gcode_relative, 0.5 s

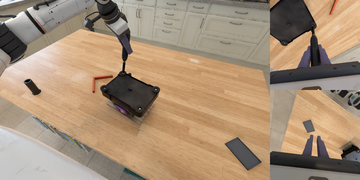R 406 -288 289, 24 9 -97, -35 94 0, 16. L 639 303 278, 39 -14 -91, 52 85 9, 28. Base. Head 25 47. Camera 142 34 597, 62 29 -73, 42 -91 0

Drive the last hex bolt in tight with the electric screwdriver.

T2 G91 G1 X3.4 Y10.7 Z0.7 A-3.8 B1.2 C-0.1 S18.3
